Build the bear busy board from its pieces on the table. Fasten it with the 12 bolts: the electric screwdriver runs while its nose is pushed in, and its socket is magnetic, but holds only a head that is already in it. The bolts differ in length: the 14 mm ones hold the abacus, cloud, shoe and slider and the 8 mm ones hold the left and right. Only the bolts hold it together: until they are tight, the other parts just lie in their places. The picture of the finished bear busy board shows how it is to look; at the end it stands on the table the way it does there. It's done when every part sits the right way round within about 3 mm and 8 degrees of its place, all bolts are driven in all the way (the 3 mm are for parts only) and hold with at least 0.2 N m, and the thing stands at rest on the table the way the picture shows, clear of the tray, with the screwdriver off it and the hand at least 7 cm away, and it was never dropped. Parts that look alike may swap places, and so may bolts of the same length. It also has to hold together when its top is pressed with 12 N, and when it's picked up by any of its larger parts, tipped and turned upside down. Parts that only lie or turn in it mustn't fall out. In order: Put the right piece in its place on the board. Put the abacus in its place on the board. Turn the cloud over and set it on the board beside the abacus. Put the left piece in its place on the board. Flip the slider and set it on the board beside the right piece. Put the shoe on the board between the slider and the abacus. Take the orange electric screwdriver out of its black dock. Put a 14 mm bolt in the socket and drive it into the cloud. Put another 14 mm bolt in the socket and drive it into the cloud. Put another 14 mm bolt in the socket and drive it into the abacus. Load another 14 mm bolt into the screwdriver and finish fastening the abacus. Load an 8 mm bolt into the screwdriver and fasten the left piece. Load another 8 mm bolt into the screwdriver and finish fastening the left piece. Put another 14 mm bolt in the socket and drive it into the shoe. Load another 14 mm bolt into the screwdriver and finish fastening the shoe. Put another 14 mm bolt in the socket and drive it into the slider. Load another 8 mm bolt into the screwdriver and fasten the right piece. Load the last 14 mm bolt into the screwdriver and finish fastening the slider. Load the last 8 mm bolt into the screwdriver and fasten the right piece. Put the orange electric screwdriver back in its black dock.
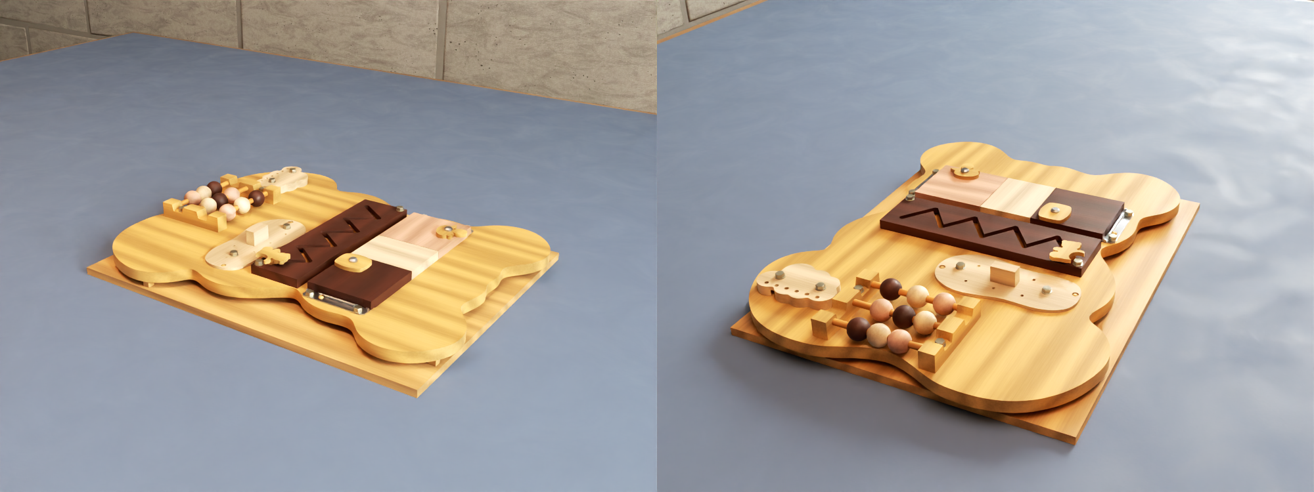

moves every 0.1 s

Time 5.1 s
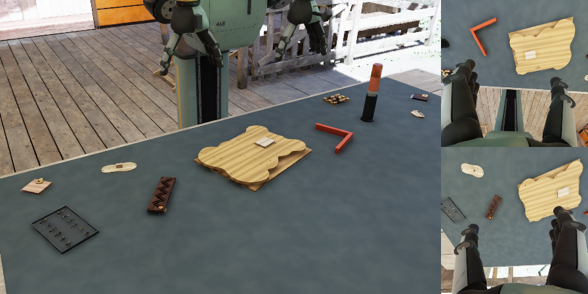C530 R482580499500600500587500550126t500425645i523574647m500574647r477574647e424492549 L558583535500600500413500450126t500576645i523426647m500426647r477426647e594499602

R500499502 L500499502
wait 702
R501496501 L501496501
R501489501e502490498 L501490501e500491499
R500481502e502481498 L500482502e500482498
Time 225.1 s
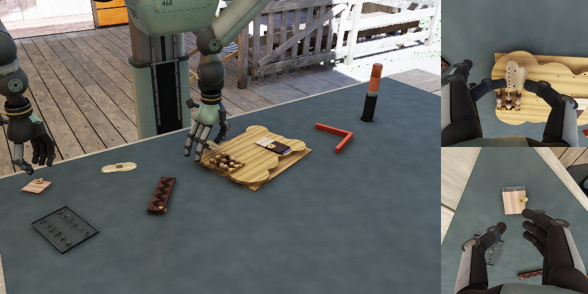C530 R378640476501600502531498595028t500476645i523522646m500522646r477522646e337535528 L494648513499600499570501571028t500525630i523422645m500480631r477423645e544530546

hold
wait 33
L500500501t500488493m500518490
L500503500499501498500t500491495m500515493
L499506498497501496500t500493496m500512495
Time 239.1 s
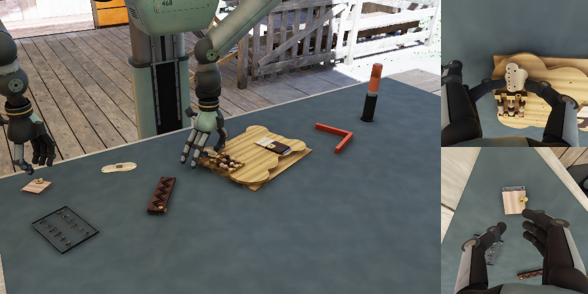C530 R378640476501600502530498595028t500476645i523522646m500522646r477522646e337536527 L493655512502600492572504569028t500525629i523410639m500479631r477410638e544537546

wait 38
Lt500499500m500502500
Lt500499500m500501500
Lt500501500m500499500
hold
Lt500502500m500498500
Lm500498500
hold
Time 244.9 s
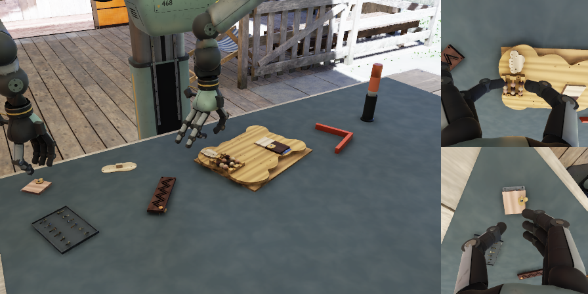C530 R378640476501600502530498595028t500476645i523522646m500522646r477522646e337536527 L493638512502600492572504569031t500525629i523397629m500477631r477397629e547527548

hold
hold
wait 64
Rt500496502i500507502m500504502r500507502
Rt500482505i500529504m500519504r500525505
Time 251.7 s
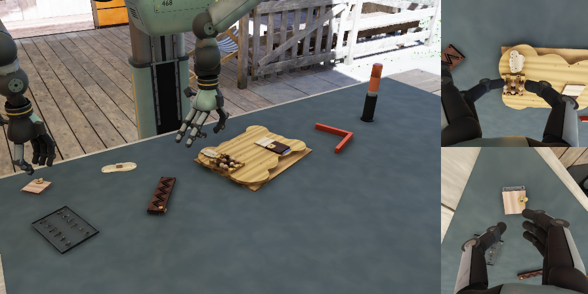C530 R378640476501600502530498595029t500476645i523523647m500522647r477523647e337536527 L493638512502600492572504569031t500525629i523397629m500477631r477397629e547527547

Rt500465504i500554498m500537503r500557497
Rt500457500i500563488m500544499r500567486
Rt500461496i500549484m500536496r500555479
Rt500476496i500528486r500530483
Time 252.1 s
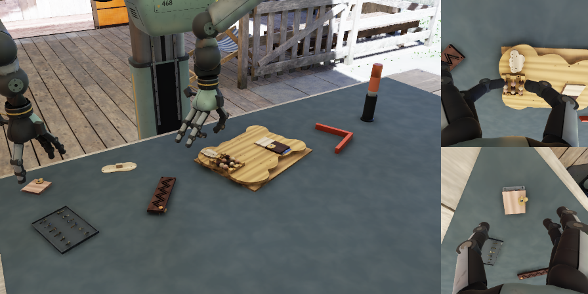C530 R378640476501600502530498595110t500438649i523585641m500565649r477589640e337536527 L493638512502600492572504569031t500525629i523397629m500477631r477397629e547527547

Rt500487496i500513491r500514489
Rt500494498i500510493r500506495
hold
Ri500505496
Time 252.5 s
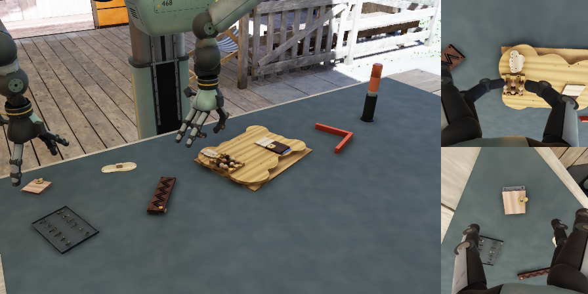C530 R378640476501600502530498595126t500425645i523602630m500574647r477603629e337536527 L493638512502600492572504569031t500525629i523397629m500477631r477397629e547527547

hold
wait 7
R500501501t500502500m500498500 L503499502
R501510501t500506500m500495500 L512497506
R502518502500500501500t500509500m500492500 L523496510500501501500
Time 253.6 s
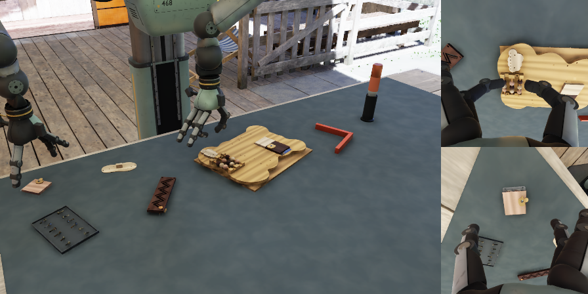C530 R378642476501600502530498595126t500426646i523602629m500571647r477603629e338536527 L495638513502600492572504569031t500525629i523397629m500477631r477397629e549526548

R502519502t500511500m500490500 L534495514e528491514
R502516501t500510499m500489499e505504493 L540495518501500500500
R501509501t500508499m500489499 L542495520
Rt500506499m500489499 L543495520501500500500e533492525
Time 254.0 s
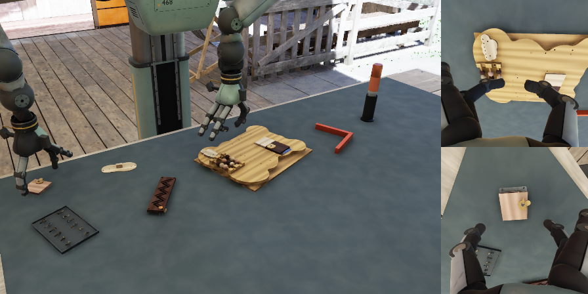C530 R378650476500600502530498595102t500438645i523602629m500558647r477603629e340538524 L512636519502600493573504568031t500525629i523397629m500477631r477398629e564523557

R500497501499501500500t500506500m500490500 L546494520501500501500
Rt500507500m500489501 L547498523
Rt500508500m500489496 L546497522501499500500e529493531
R500499501t500508500m500488491 L546495520502500500500
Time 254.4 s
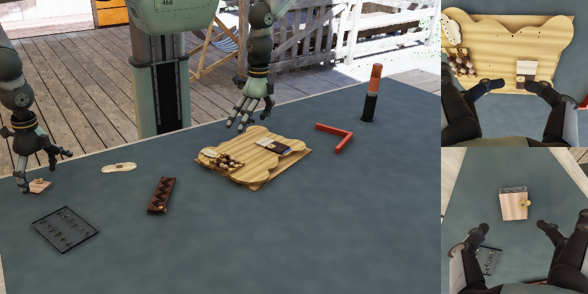C530 R379649476500600502531498595083t500445645i523602629m500545646r477603629e339538524 L532635528501600494572504569031t500525629i523397629m500477631r477398629e579520570

Rt500509500m500490490 L547494518e530503537
Rt500509498m500496493 L547495517501500500500
Rt500509495m500497494 L546496518501499500500e525508538
Rt500509492 L544495519e522509538
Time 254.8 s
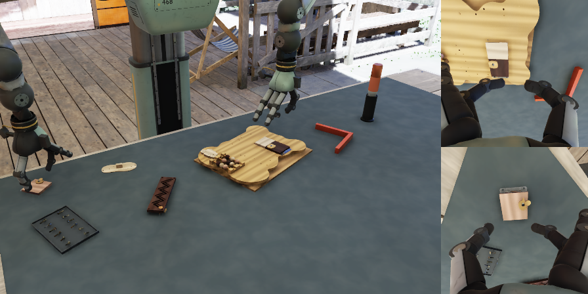C530 R378649476500600502531498595063t500455644i523602629m500535636r477603629e340537524 L552632535500600496573503569031t500525629i523397629m500477631r477398629e591521587

Rt500508491e500503499 L543495519501500500500
Rt500505493 L543495518501500500500
Rt500503494 L545494520501500500500
Rt500502495 L545493521501500500500e510504535
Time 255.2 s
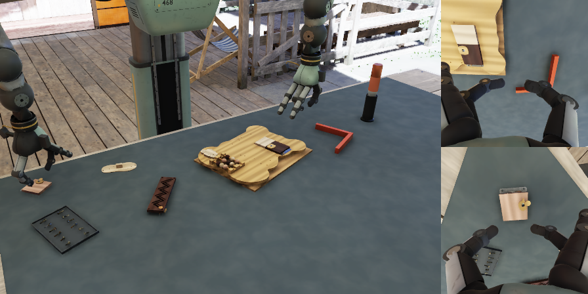C530 R378649476500600502531498595053t500464634i523602629m500534633r477603629e339538524 L572630543500600497573502569031t500525629i523397629m500477631r477398629e599522604

Rt500500502i500499501m500496499r500499501 L543495520
Rt500502503i500495504m500492498r500496503 L542495518501500500500
Rt500499501i500501500m500501500r500499500 L543495519502500500500
Rt500500497m500503501r500501499 L541495519
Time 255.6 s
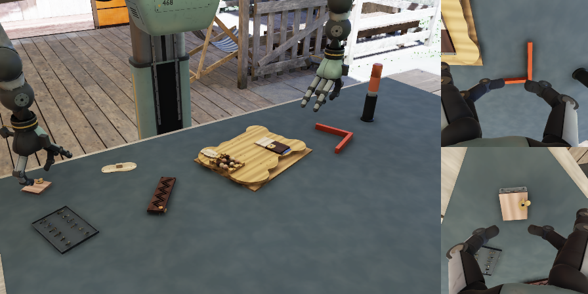C530 R378649476500600502531498595047t500465635i523600631m500529632r477600631e339538524 L591628551499600499573501569031t500525629i523397629m500477631r477398629e601524618

L532496515
Ri500501499 L523497511
L511498505
hold
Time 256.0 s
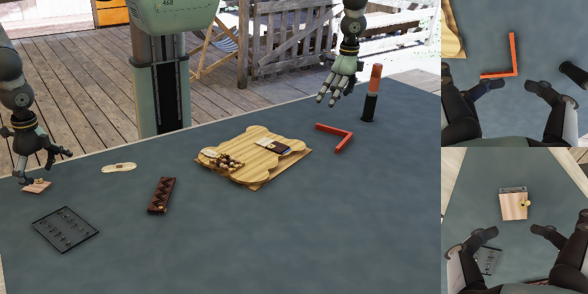C530 R378649476500600502531499595052t500464631i523602629m500534633r477603629e339538524 L601627555499600499573501569031t500525629i523397629m500477631r477398629e602525623

hold
hold
hold
hold
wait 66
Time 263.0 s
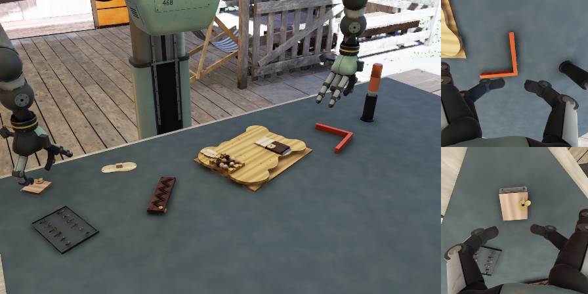C530 R378649476500600502531498595052t500464631i523602629m500534633r477603629e339538524 L601627555500600499573501569031t500525629i523397629m500477631r477398629e602525623

R496504503
R490511505
R489515506
R493514504500500500500
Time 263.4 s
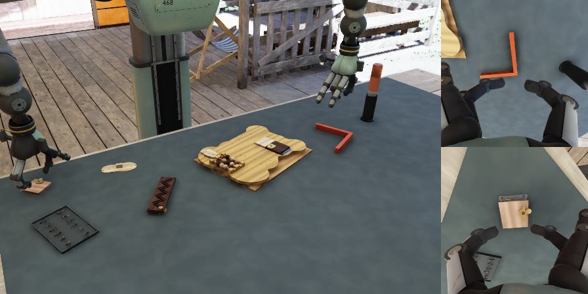C530 R375654478500600502531498595052t500464631i523602629m500534633r477603629e339538525 L601627555500600499573501569031t500525629i523397629m500477631r477398629e602525623

R498513502
R500514502
R501512502
R500508502
